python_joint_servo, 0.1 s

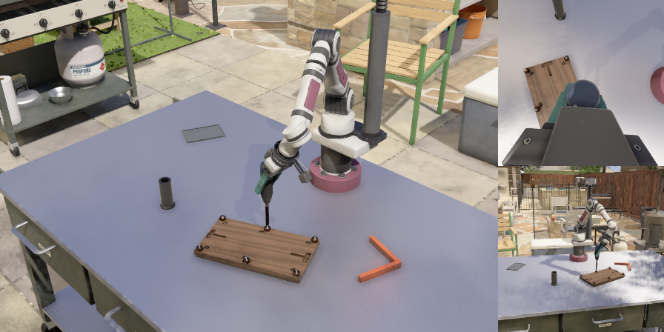R joints -25 30 98 -52 80 107, 376 50 172, -1 -50 -87, -100 2 0, 34. Camera 1370 1070 1114, -58 -63 -52, -72 69 -3
arm.servo_j([-0.428, 0.528, 1.715, -0.909, 1.403, 1.876])
arm.gripper.move(0.034)

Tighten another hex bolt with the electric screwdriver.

arm.servo_j([-0.430, 0.530, 1.721, -0.908, 1.397, 1.883])
arm.gripper.move(0.000)
